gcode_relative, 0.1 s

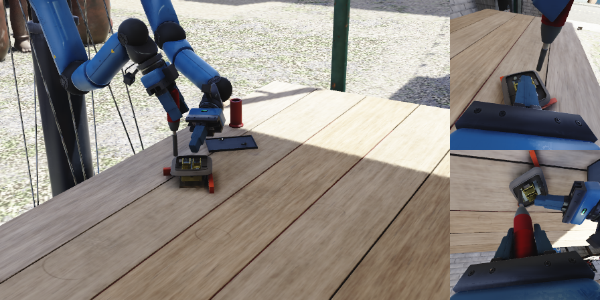R 606 -277 207, 47 14 -87, -27 96 1, 38. L 609 -223 95, 20 -88 -42, -98 -18 -10, 0. Base. Camera 1514 -1474 740, -50 77 -39, 84 54 -2

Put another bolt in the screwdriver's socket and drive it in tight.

T1 G91 G1 X11.8 Y-10.6 Z4.1 A0.1 B0.1 C4.7 S28.0
T2 G91 G1 X-0.2 Y5.1 Z1.3 A2.5 B-4.9 C-3.4 S14.0
